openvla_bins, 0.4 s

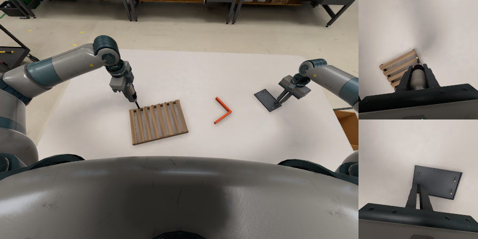R 609 -100 806, 6 50 86, -46 -76 47, 9. L -239 -119 664, -1 41 91, 6 -91 41, 36. Base. Camera 709, 0 -42 -91

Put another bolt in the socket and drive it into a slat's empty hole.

131 129 131 143 120 131 19 128 128 128 128 128 128 1 128 128 128
